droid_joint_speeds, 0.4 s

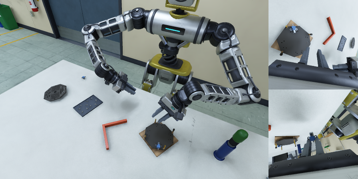R joints 62 56 -88 107 -58 59 106, 323 -100 108, -33 70 -63, -94 -33 13, 14. L joints 41 40 -49 112 -116 75 52, 443 89 128, 23 -47 -85, -9 -88 46, 27. Torso joints 413. Base. Camera 842 157 658, -66 -32 -68, -47 88 4

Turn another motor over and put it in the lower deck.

[-0.33, -0.42, 0.31, -0.93, 1.20, 0.59, -0.28, 1.00, -0.67, 0.36, 0.26, 0.67, -0.03, -1.15, -0.60, 0.76, 0.000, 0.000, 0.000, 0.000]
